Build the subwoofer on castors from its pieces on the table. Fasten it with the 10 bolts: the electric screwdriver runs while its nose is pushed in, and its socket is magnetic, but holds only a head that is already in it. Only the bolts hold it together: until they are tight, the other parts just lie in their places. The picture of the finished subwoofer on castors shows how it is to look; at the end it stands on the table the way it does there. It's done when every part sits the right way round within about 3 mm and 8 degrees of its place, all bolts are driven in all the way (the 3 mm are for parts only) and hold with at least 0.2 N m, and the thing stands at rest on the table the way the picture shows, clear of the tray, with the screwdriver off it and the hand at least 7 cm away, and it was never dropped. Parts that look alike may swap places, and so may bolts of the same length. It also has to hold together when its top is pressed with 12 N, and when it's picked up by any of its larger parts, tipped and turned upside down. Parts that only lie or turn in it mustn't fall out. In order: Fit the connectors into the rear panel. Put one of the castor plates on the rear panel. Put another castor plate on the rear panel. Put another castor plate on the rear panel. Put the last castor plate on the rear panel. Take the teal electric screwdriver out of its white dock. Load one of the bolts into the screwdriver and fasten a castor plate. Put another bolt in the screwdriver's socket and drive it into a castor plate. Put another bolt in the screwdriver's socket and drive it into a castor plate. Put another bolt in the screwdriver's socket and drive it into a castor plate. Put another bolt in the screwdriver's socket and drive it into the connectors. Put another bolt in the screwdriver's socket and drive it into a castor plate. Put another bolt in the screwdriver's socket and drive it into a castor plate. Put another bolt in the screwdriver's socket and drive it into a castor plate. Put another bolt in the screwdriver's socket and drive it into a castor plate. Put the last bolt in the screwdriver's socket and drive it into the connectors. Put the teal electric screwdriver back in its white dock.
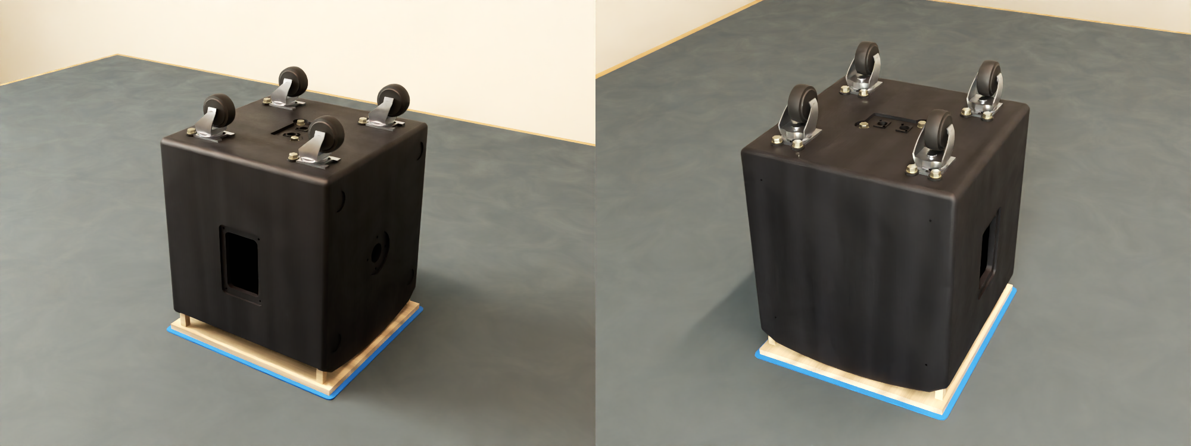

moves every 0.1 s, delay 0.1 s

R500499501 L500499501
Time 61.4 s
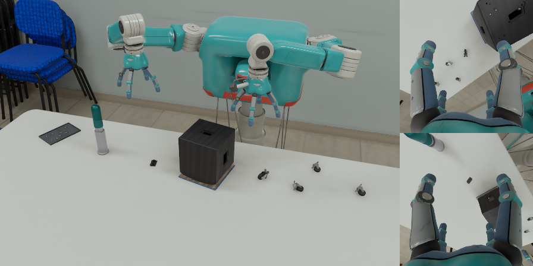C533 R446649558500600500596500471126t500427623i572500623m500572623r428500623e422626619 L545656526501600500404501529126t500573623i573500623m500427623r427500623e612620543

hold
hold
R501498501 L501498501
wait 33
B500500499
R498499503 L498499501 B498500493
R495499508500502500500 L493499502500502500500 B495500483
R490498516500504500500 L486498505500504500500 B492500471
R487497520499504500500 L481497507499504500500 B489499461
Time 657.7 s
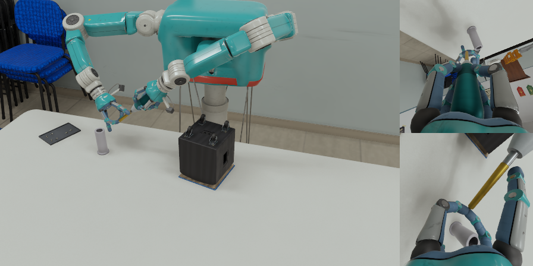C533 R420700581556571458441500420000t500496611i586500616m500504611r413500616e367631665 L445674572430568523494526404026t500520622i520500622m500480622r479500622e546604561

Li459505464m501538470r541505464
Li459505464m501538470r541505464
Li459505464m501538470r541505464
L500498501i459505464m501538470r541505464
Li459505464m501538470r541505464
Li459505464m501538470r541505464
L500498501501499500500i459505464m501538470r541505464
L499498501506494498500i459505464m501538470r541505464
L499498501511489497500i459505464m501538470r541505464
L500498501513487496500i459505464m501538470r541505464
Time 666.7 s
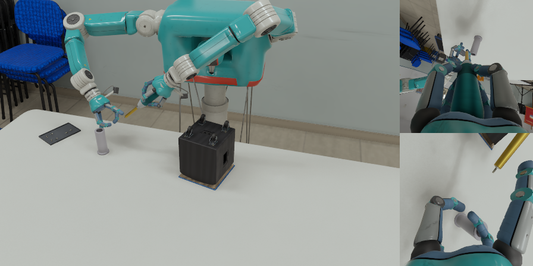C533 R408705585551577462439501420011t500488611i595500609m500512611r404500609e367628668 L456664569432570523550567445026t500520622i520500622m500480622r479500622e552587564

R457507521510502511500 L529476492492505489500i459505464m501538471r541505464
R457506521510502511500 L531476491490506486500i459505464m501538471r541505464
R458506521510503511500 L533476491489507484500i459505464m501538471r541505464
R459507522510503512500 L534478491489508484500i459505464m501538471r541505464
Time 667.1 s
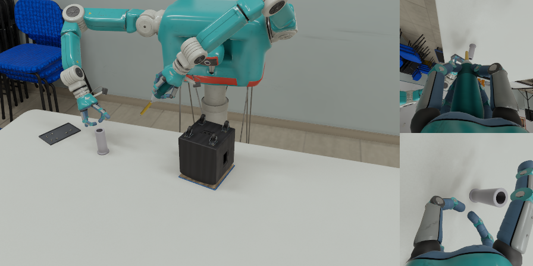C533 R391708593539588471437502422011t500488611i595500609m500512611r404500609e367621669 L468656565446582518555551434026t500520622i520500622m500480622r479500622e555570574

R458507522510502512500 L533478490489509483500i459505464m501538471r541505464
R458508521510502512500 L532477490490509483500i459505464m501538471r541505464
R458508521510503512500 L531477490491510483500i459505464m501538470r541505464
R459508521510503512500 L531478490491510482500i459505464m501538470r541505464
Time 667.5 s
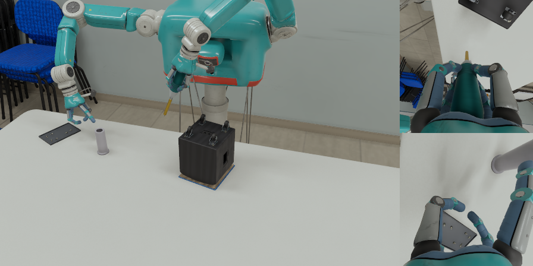C533 R372712602521596484434502425011t500488611i595500609m500512611r404500609e368618669 L482647561471595510555526421026t500520622i520500622m500480622r479500622e555560584

R460508520509503511500 L530479491492509483500i459505464m501538470r541505464
R462509519508503511500 L527481493494508485500i459505464m501538470r541505464e501490509
R470511515507502509500 L521485495495506489500t500469478i459505464m501538470r541505464
R480515511505501507500 L514490496497504492500i459505464m501538470r541505464
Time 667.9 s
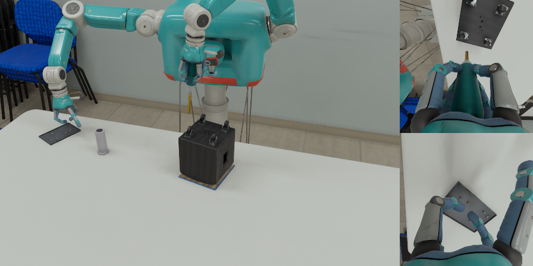C533 R354717611505600496430500428011t500488611i595500609m500512611r404500609e367621669 L495640557494600503548505413026t500520622i520500622m500480622r479500622e556556589

R489516507503501504500 L507494498498503495500t500470479i459505464m501538471r541505464e500500500
R496512503 L502496500i459505464m501538470r541505464
R500505500 Li459505464m501538470r541505464
R502501500 Lt500469478i459505464m501538470r541505464
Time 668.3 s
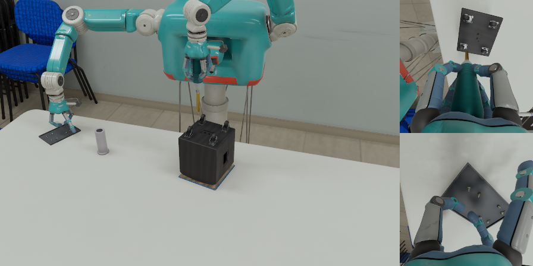C533 R350723613500600500429500429011t500488611i595500609m500512611r404500609e367626668 L498639556500600500545500411026t500520622i520500622m500480622r479500622e556556589

Li459505464m501538470r541505464
Li459505464m501538471r541505464
Lt500470479i459505464m501538470r541505464
Li459505464m501538470r541505464
Li459505464m501538470r541505464
Lt500469478i459505464m501538470r541505464
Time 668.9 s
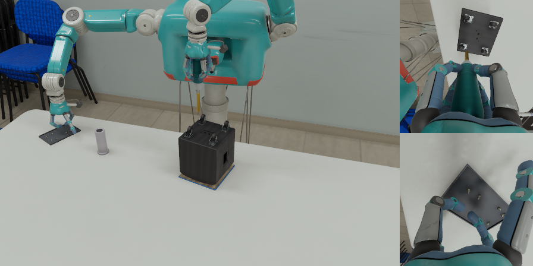C533 R350723613500600500429500429011t500488611i595500609m500512611r404500609e367626668 L498639556500600500545500411026t500520622i520500622m500480622r479500622e556556589

Li459505464m501538470r541505464
Li459505464m501538471r541505464
Lt500470479i459505464m501538470r541505464
Li459505464m501538470r541505464
Li459505464m501538470r541505464
Lt500469478i459505464m501538470r541505464
Li459505464m501538470r541505464
Li459505464m501538471r541505464
Lt500470479i459505464m501538470r541505464
Li459505464m501538470r541505464
Li459505464m501538470r541505464
L500499501t500469478i459505464m501538470r541505464
L500501502i459505464m501538470r541505464
L500505502i459505464m501538471r541505464
L500510501t500470479i459505464m501538470r541505464
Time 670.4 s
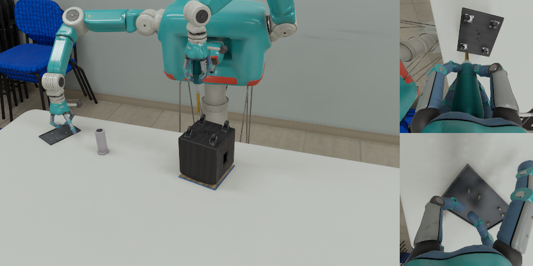C533 R350723613500600500429500429011t500488611i595500609m500512611r404500609e367626668 L498641556500600500545500411026t500520622i520500622m500480622r479500622e555556588

L500514500i459505464m501538470r541505464
L500514501i459505464m501538471r541505464
L500512501t500469478i459505464m501538470r541505464
L501508501i459505464m501538470r541505464
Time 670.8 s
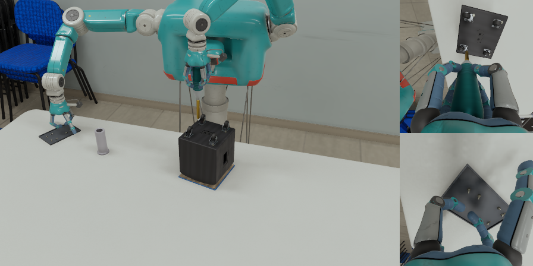C533 R350723613500600500429500429011t500488611i595500609m500512611r404500609e367626668 L498647556500600500545500411026t500520622i520500622m500480622r479500622e554558587

L501503501i459505464m501538471r541505464
Lt500470479i459505464m501538470r541505464
L500498501i459505464m501538470r541505464
Li459505464m501538470r541505464
Lt500469478i459505464m501538470r541505464
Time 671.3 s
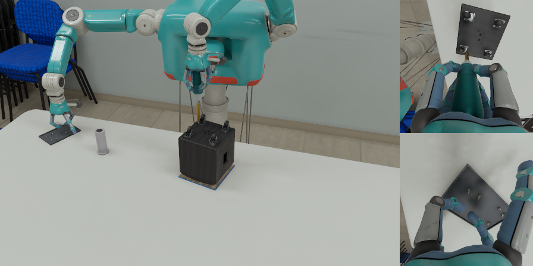C533 R350723613500600500429500429011t500488611i595500609m500512611r404500609e367626668 L498649556500600500545500411026t500520622i520500622m500480622r479500622e553559586

Li459505464m501538470r541505464
Li459505464m501538471r541505464
Lt500470479i459505464m501538470r541505464
Li459505464m501538470r541505464
Li459505464m501538470r541505464
Lt500469478i459505464m501538470r541505464
Li459505464m501538470r541505464
Lt500470479i459505464m501538470r541505464
Li459505464m501538470r541505464
Li459505464m501538470r541505464
Lt500469478i459505464m501538470r541505464
Li459505464m501538470r541505464
Lt500470479i459505464m501538470r541505464
Li459505464m501538470r541505464
Li459505464m501538470r541505464
L501498500t500469478i459505464m501538470r541505464
L501500500i459505464m501538470r541505464
L501502500i459505464m501538470r541505464
L501503500t500470479i459505464m501538470r541505464
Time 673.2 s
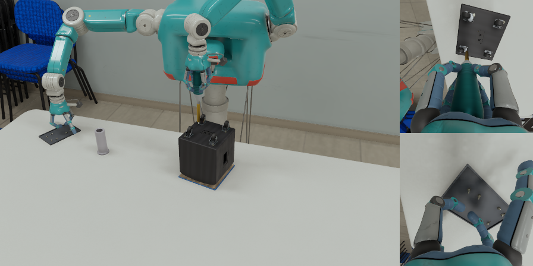C533 R350723613500600500429500429011t500488611i595500609m500512611r404500609e367626668 L498650556500600500545500411026t500520622i520500622m500480622r479500622e553559586

L501503501i459505464m501538470r541505464
L500498501i459505464m501538470r541505464
L500497501i459505464m501538470r541505464
R500499500 Lt500469478i459505464m501538470r541505464
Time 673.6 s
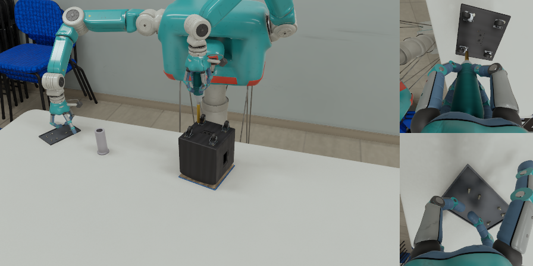C533 R350723613500600500429500429011t500488611i595500609m500512611r404500609e367626668 L498650556500600500545500411026t500520622i520500622m500480622r479500622e553559586

Lt500469479i459505464m501538470r541505464
Lt500470479i459505464m501538470r541505464
Li459505464m501538470r541505464
Li459505464m501538470r541505464
Li459505464m501538470r541505464
Li459505464m501538470r541505464
Li459505464m501538470r541505464
Li459505464m501538470r541505464
Li459505464m501538470r541505464
Li459505464m501538470r541505464
Li459505464m501538470r541505464
Li459505464m501538470r541505464
Li459505464m501538470r541505464
Li459505464m501538470r541505464
Li459505464m501538470r541505464
Li459505464m501538470r541505464
Li459505464m501538470r541505464
Li459505464m501538470r541505464
L500498502i459505464m501538470r541505464
L499498503i459505464m501538470r541505464
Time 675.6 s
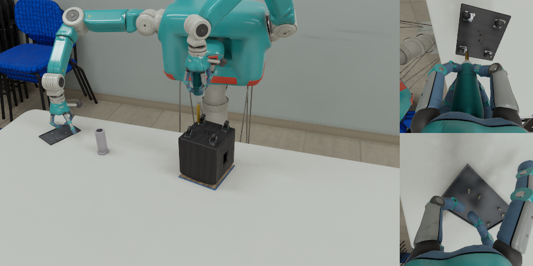C533 R350724613500600500429500429011t500488611i595500609m500512611r404500609e367626668 L498650556500600500545500411026t500520622i520500622m500480622r479500622e553559586

L499498503i459505464m501538470r541505464
Li459505464m501538470r541505464
L501498501i459505464m501538470r541505464
L502498500i459505464m501538470r541505464
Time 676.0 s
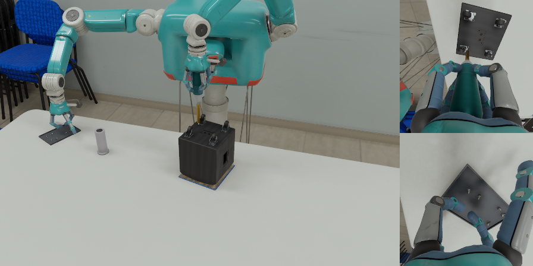C533 R350724613500600500429500429011t500488611i595500609m500512611r404500609e367626668 L498650557500600500545500411026t500520622i520500622m500480622r479500622e553559586

L503498499i459505464m501538470r541505464
L502498499i459505464m501538470r541505464
L500498499i459505464m501538470r541505464
L498498499i459505464m501538470r541505464
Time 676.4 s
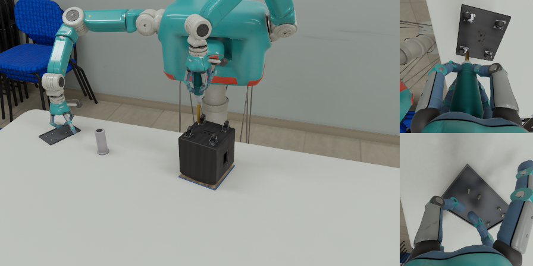C533 R350724613500600500429500429011t500488611i595500609m500512611r404500609e367626668 L499650556500600500545500411026t500520622i520500622m500480622r479500622e553559586

L498498500i459505464m501538470r541505464
L498498501i459505464m501538470r541505464
L499498502i459505464m501538470r541505464
L500498503i459505464m501538470r541505464
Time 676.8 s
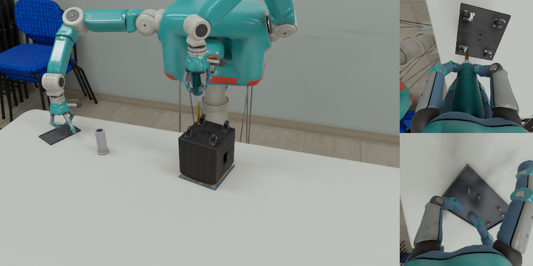C533 R350724613500600500429500429011t500488611i595500609m500512611r404500609e367626668 L498650556500600500545500411026t500520622i520500622m500480622r479500622e553559586

L501498502i459505464m501538470r541505464
L502498500i459505464m501538470r541505464
Li459505464m501538470r541505464
Li459505464m501538470r541505464
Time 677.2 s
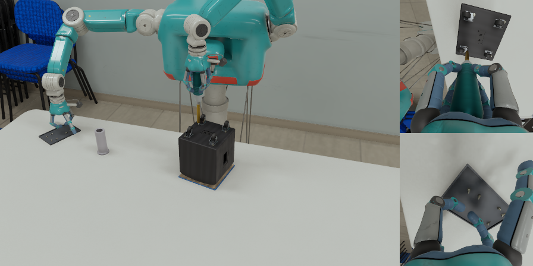C533 R350724613500600500429500429011t500488611i595500609m500512611r404500609e367626668 L498650556500600500545500411026t500520622i520500622m500480622r479500622e553559586

L500498501i459505464m501538470r541505464
Li459505464m501538470r541505464
Li459505464m501538470r541505464
Li459505464m501538470r541505464
Li459505464m501538470r541505464e508506488
Li459505464m501538470r541505464
Li459505464m501538470r541505464
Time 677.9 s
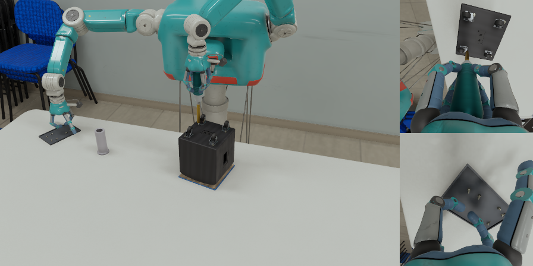C533 R350724613500600500429500429011t500488611i595500609m500512611r404500609e367626668 L498650556500600500545500411026t500520622i520500622m500480622r479500622e555560583

Li459505464m501538470r541505464
Li459505464m501538470r541505464
Li459505464m501538470r541505464
Li459505464m501538470r541505464
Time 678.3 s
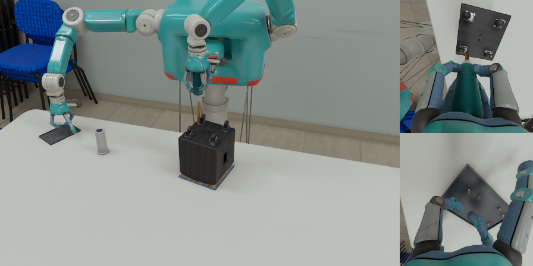C533 R350724613500600500429500429011t500488611i595500609m500512611r404500609e367626668 L498650556500600500545500411026t500520622i520500622m500480622r479500622e555560583

Li459505464m501538470r541505464
Li459505464m501538470r541505464
Li459505464m501538470r541505464
Li459505464m501538470r541505464
Li459505464m501538470r541505464
Li459505464m501538470r541505464
Li459505464m501538470r541505464
Li459505464m501538470r541505464
L500498502i459505464m501538470r541505464
L500498503i459505464m501538470r541505464
L499498503i459505464m501538470r541505464
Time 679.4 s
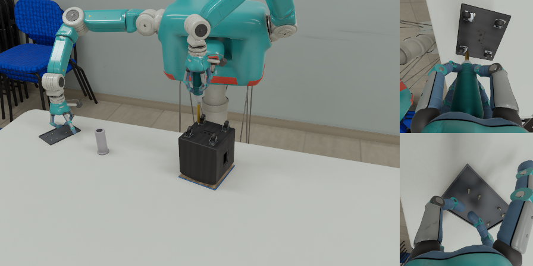C533 R350724613500600500429500429011t500488611i595500609m500512611r404500609e367626668 L498650557500600500545500411026t500520622i520500622m500480622r479500622e555560583

Li459505464m501539470r541505464
L499498501t500470480i459505464m501539470r541505464
L499498499t500470479i459505464m501539470r541505464
L500498498i459505464m501539470r541505464
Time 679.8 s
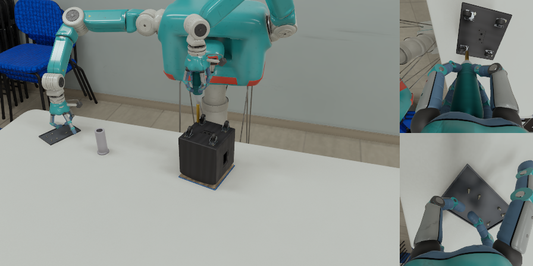C533 R350724613500600500429500429011t500488611i595500609m500512611r404500609e367626668 L497650557500600500545500411026t500520622i520500622m500480622r479500622e555560583

L502498498i459505464m501539470r541505464
L503498499i459505465m501539470r541505464
L503498500i459505465m501539470r541505464
L502498502t500469478i459505464m501539470r541505464
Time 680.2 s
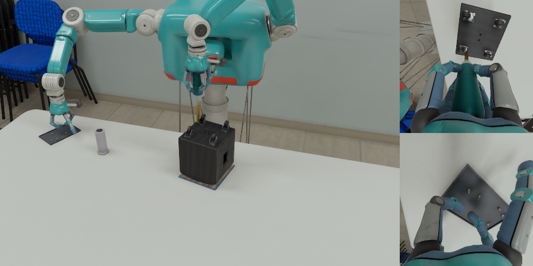C533 R350724613500600500429500429011t500488611i595500609m500512611r404500609e367626668 L498650556500600500545500411026t500520622i520500622m500480622r479500622e555561583

L501498503i459505464m501539470r541505464
L500498503t500470479i459505464m501539470r541505464
L499498502t500470480i459505464m501539470r541505464
L499498501i459505464m501539470r541505464
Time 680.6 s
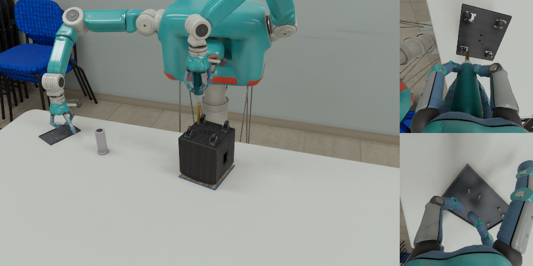C533 R350724613500600500429500429011t500488611i595500609m500512611r404500609e367626668 L498650557500600500545500411026t500520622i520500622m500480622r479500622e555560583

L499498500t500470479i459505464m501539470r541505464
Li459505464m501539470r541505464
Li459505465m501539470r541505464
L500498500i459505464m501539470r541505464
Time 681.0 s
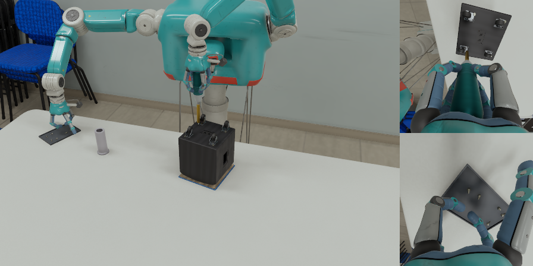C533 R350724613500600500429500429011t500488611i595500609m500512611r404500609e367626668 L498650557500600500545500411026t500520622i520500622m500480622r479500622e555560583

Li459505464m501539470r541505464
Li459505464m501539470r541505464
Li459505465m501539470r541505464
Li459505465m501539470r541505464e508505490
Li459505464m501539470r541505464
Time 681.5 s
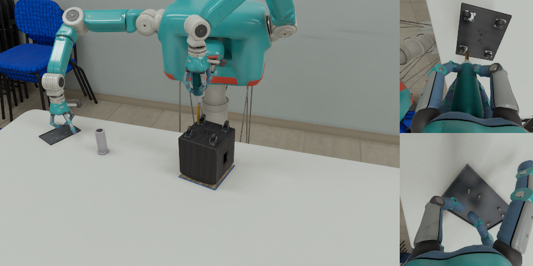C533 R350724613500600500429500429011t500488611i595500609m500512611r404500609e367626668 L498650557500600500545500411026t500520622i520500622m500480622r479500622e556561581

Li459505464m501539470r541505464
Li459505464m501539470r541505464
Lt500469479i459505465m501539470r541505464
Li459505464m501539469r541505464
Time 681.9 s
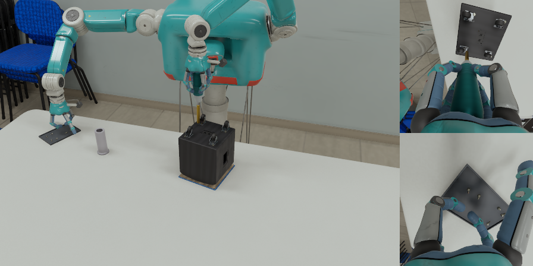C533 R350724613500600500429500429011t500488611i595500609m500512611r404500609e367626668 L498650557500600500545500411026t500520622i520500622m500480622r479500622e557562580

Lt500470479i459505464m501539469r541505464
Li459505464m501539469r541505464
Li459505464m501539469r541505464
Li459505464m501539469r541505464
Li459505464m501539469r541505464
Li459505464m501539469r541505464
Li459505464m501539469r541505464
Li459505464m501539469r541505464
Li459505464m501539469r541505464
L500496501i459505464m501539469r541505464
L500494501i459505464m501539469r541505464
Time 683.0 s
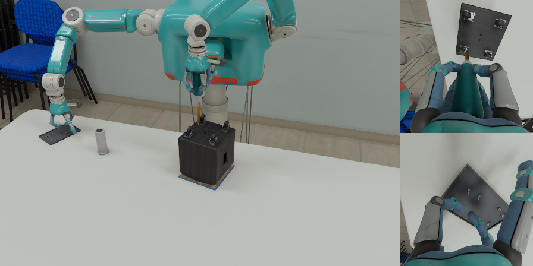C533 R350724613500600500429500429011t500488611i595500609m500512611r404500609e367626668 L498650556500600500545500411026t500520622i520500622m500480622r479500622e557562580

L500494501i459505464m501539469r541505464
Li459505464m501539469r541505464
L500499501i459505464m501539469r541505464
L500501500i459505464m501539469r541505464
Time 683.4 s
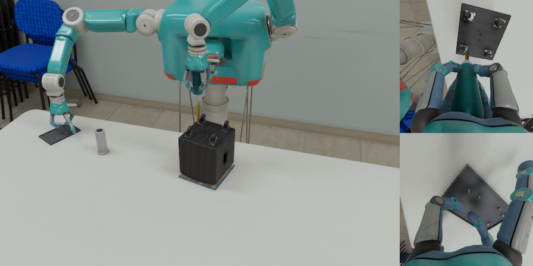C533 R350724613500600500429500429011t500488611i595500609m500512611r404500609e367626668 L498650557500600500545500411026t500520622i520500622m500480622r479500622e557562581

L501503500i459505464m501539469r541505464
L501503501i459505464m501539469r541505464
L500503501i459505464m501539469r541505464
L500498501i459505464m501539469r541505463
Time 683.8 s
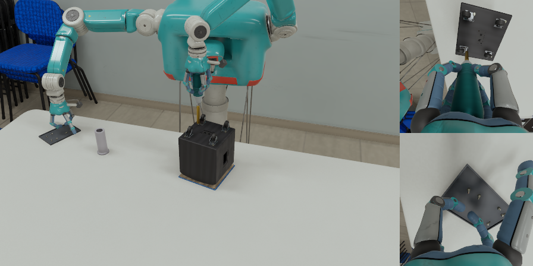C533 R350724613500600500429500429011t500488611i595500609m500512611r404500609e367626668 L498651556500600500545500411026t500520622i520500622m500480622r479500622e557562580

Li459505465r541505464
Li459505464m501539469r541505464
Li459505464m501539469r541505463
Li459505465m501539469r541505464
Li459505465m501539469r541505464
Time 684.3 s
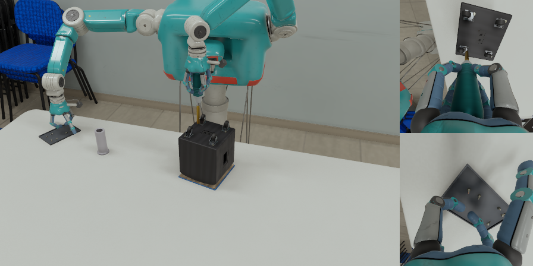C533 R350724613500600500429500429011t500488611i595500609m500512611r404500609e367626668 L498651556500600500545500411026t500520622i520500622m500480622r479500622e557562580

Li459505464m501539469r541505464
Li459505464m501539469r541505464
Li459505465m501539469r541505464
Li459505465m501539469r541505464
Li459505464m501539469r541505464
Li459505464m501539469r541505464
Li459505465m501539469r541505464
Li459505465m501539469r541505464
Li459505465m501539469r541505464
Li459505464m501539469r541505464
Li459505464m501539469r541505464
Li459505465m501539469r541504464
Li459505465m501539469r541504464
Li459505465m501539469r541504464
Li459505464m501539469r541504464
L501499501i459505464m501539469r541504464
L501501501i459505465m501539469r541504464
L500502501i459505465m501539469r541504464
L500502500i459505465m501539469r541504464
R500499500 Lt500470480i459505465m501539469r541504464
Li459505465m501539469r541504464
